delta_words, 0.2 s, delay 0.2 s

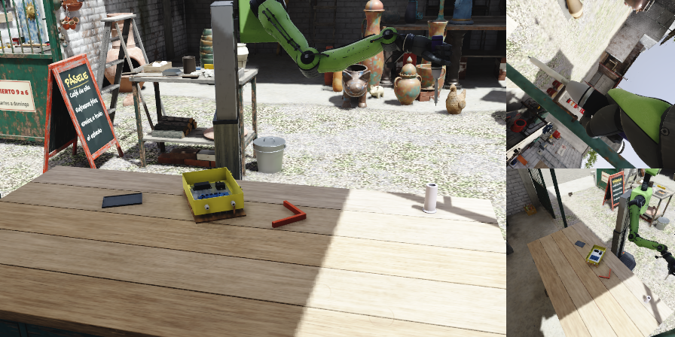R 627 300 1693, 35 7 -94, 92 15 35, 0, tips 36 64 103, 20 36 73, 6 35 72, -9 30 68. Base. Camera 1590, -1 37 93, 100 3 0

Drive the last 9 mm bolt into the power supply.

R right 3 down 43 away 90 tipnear 1 ccw 8 tipleft 4t497510493i501507480m500507481r499509480 B500500500
